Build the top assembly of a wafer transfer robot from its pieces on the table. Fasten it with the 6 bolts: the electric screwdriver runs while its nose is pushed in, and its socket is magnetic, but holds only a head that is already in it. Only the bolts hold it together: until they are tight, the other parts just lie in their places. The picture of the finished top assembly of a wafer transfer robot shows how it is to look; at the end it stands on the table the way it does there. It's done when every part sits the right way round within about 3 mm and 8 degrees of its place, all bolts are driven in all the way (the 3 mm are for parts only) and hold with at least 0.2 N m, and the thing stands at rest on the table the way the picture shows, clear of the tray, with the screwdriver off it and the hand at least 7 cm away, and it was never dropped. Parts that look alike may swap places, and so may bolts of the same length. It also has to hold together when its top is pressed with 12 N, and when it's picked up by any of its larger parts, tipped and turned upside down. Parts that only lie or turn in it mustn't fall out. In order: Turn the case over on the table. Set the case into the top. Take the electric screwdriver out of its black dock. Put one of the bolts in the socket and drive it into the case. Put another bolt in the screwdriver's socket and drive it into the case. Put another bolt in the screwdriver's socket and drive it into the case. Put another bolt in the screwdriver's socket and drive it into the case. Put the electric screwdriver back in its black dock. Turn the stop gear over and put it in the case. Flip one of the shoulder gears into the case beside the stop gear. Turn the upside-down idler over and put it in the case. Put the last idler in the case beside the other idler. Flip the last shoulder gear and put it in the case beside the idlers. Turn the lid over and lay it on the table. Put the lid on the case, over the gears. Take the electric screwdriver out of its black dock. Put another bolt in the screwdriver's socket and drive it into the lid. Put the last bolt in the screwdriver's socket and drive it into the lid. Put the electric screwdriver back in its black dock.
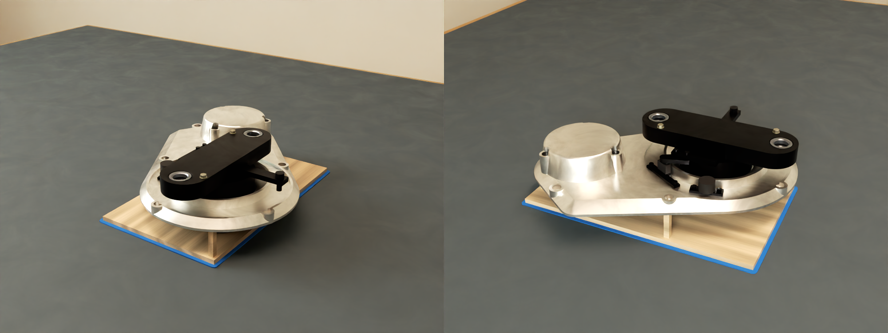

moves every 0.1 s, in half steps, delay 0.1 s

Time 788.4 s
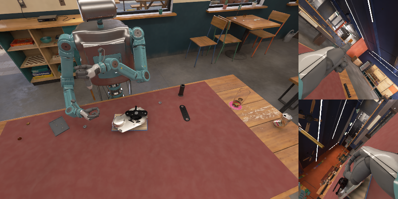C545 R421675400592485537537495407000t518541605i519554607m507545563e340670468 L404601397402492481481503598000t565405579i522462573m505464570e489654464

R500500498500490500500 L502564504500510498500
R500498500500490500500 L502568504500510498500
R500498500500492500500 L499562506500510498500e535504517
R502500500500492500500 L498548504500508498500
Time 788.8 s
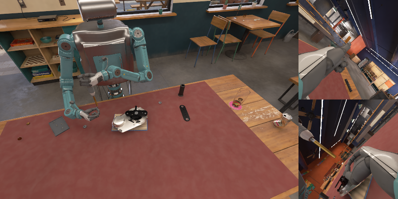C545 R421675400589485543543495410000t518541605i519554607m507545563e340669465 L404614398401493487487504599000t565405579i522462572m505464570e494657469

R502502500500494500500 L500530502500506498500
L500516500
hold
R500498500
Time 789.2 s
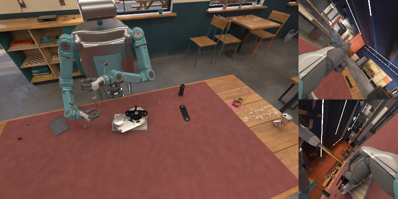C545 R421676400587485546546495411000t518541605i519554607m507545563e341669463 L404620399401493491491504599000t565405579i522462572m505464570e498657470

hold
hold
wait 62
R500496500
R500492500
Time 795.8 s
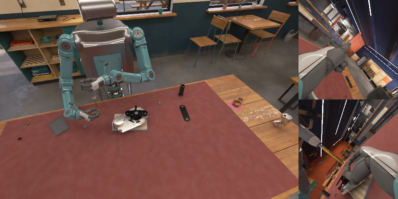C545 R421675400587485546546495411000t518541605i519554607m507545563e341669463 L404620399401493491491504599000t565405579i522462572m505464570e498657470

R500492500
Rt501504498
hold
hold
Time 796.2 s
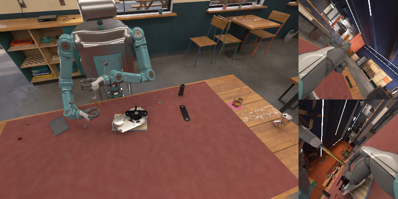C545 R421674400588485546546495411000t518541605i519554607m507545563e340668463 L404620399401493491491504599000t565405579i522462572m505464570e498657470

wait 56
R500498500
hold
R498496500
R498496498
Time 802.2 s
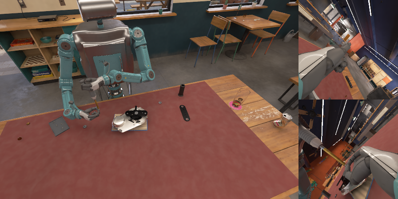C545 R421674399587485546546495411000t518541605i519554607m507545563e340668463 L404620399401493491491504599000t565405579i522462572m505464570e498657470

R500496498
R502496500
R502496502
hold
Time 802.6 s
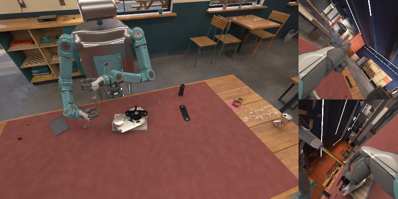C545 R421673399588485546546495411000t518541605i519554607m507545563e340668462 L404620399401493491491504599000t565405579i522462572m505464570e498657470

hold
hold
R500498500
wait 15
R500498500500488500500
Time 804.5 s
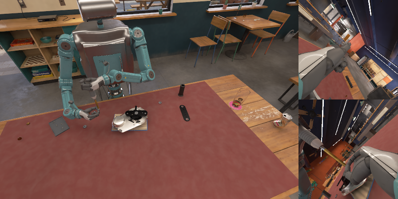C545 R421673399587485546546495411000t518541605i519554607m507545563e340668463 L404620399401494491491504599000t565405579i522462572m505464570e498656470

R502498498500474500500
R500498496500470500500 L500500500
R500498498498476502500
R500498502498488502500
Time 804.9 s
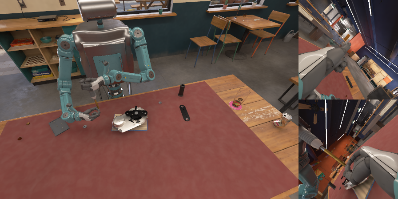C545 R420673400579484560560495420000t518541605i519554607m507545563e341666455 L404620399401494491491504599000t565405579i522462572m505464570e498656470

R500498502500500500500
R498498500500512500500
R498498500500524500500
R498498502500532500500e481512555 Li500499494
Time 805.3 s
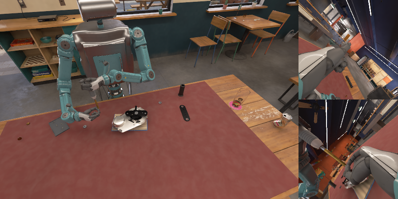C545 R420673400580485558558495418000t518541605i519554607m507545563e341666454 L404619399401494491491504599000t565405579i522462572m505464570e498656470

R500498502500536500500
R500498502500536500500
R500498504500532500500
R500498504500524500500
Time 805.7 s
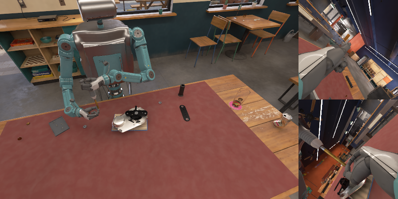C545 R421673399592485536535495407000t518541605i519554607m507545563e339669467 L404619399401494491491504600000t565405579i521462572m505464570e498656470

R500500504500514500500t502504498
R500500500500500500500
R500500498498486500500
R502500498500476500500
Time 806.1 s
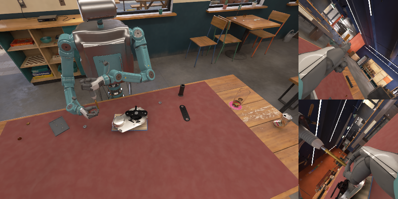C545 R421673399594485530530495405000t518541605i519554607m507545563e339670472 L404620399401494491491503599000t565405579i521462572m505464570e498657470

R502500498500468500500
R500500500500476500500
hold
hold
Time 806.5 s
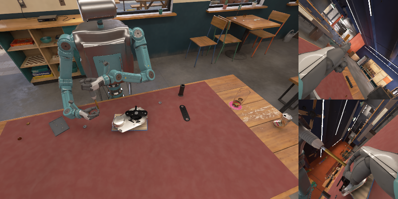C545 R421673399588485546545495411000t519541606i519554607m507545563e339668463 L404620399401494491491503599000t565405579i521462572m505464569e498657470

hold
hold
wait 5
R500504500
R500506500
